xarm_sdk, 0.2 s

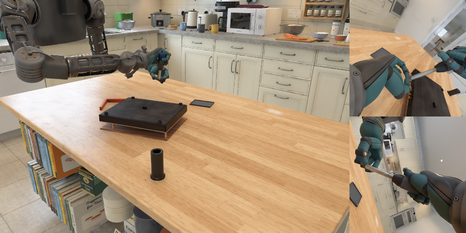R 610 70 243, 76 48 -45, -15 79 59, 0, tips 64 97 79, 21 36 79, 6 30 64, -11 32 67. L 513 121 146, 35 -85 -39, -87 -45 20, 0, tips 17 -41 106, 21 -52 108, 7 -45 63, -10 -43 56. Base. Camera 1170 -1088 521, -40 84 -38, 90 43 -1
right.set_servo_cartesian([610.2, 69.8, 242.9, 127.2, 42.3, 149.2])
right.set_gripper_position(0)
right.move_thumb(63.8, 96.7, 78.7)
right.move_index(21.0, 35.5, 79.1)
right.move_middle(5.8, 29.9, 64.1)
right.move_ring(-11.0, 32.5, 66.7)
left.set_servo_cartesian([513.2, 120.9, 146.5, 153.2, -64.0, -38.1])
left.set_gripper_position(0)
left.move_thumb(17.2, -40.8, 105.6)
left.move_index(21.4, -52.0, 108.0)
left.move_middle(6.7, -45.0, 62.7)
left.move_ring(-10.2, -43.1, 55.7)
base.move(0.0, 0.0, 0.0)

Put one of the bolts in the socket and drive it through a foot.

right.set_servo_cartesian([610.0, 69.9, 242.6, 127.5, 42.3, 149.3])
right.move_thumb(64.7, 95.7, 80.0)
right.move_index(21.1, 35.8, 74.4)
right.move_middle(5.4, 32.5, 59.7)
right.move_ring(-11.3, 33.8, 63.0)
left.set_servo_cartesian([514.5, 118.2, 149.5, 153.2, -64.1, -38.1])
left.move_thumb(18.7, -46.5, 102.1)
left.move_index(21.0, -45.2, 103.2)
left.move_middle(6.7, -44.2, 63.5)
left.move_ring(-10.2, -42.7, 55.9)
base.move(0.1, 0.0, 0.0)
